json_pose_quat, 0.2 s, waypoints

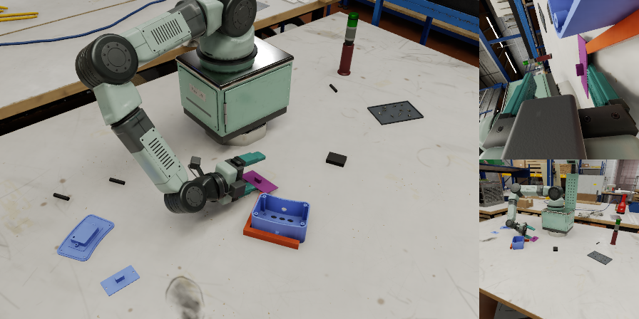R 240 -129 57, -6 97 -24, 3 -24 -97, 80. Camera 875 -688 816, -59 48 -65, 63 78 0
{"arm": {"position": [0.240, -0.129, 0.057], "rotation": [0.616, -0.787, -0.029, 0.015], "gripper": 0.080}}

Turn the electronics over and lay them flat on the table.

{"arm": {"position": [0.243, -0.141, 0.056], "rotation": [0.596, -0.803, -0.009, 0.005]}}
